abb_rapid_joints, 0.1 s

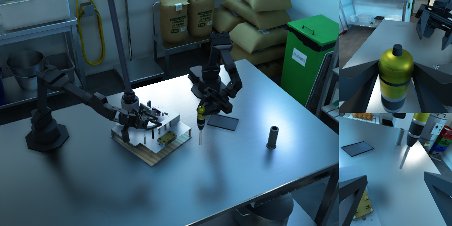R joints 37 17 90 73 36 75, 449 -26 233, 23 89 -39, 95 -12 29, 66. L joints 17 21 75 70 64 94, 529 147 287, 14 -93 -35, -99 -15 0, 35. Camera 1635 -504 1308, -71 32 -63, 42 91 -1
T_ROB_R: MoveAbsJ [37.4,16.8,89.7,73.4,36.4,74.8], vmax, fine, tool0;
T_ROB_R: g_MoveTo 66.0;
T_ROB_L: MoveAbsJ [16.9,20.8,74.7,69.7,64.3,93.9], vmax, fine, tool0;
T_ROB_L: g_MoveTo 34.6;

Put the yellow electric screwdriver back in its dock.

T_ROB_R: MoveAbsJ [34.0,12.4,92.8,65.4,41.9,67.5], vmax, fine, tool0;
T_ROB_L: MoveAbsJ [12.4,19.1,74.2,68.3,63.6,96.9], vmax, fine, tool0;
T_ROB_L: g_MoveTo 29.7;
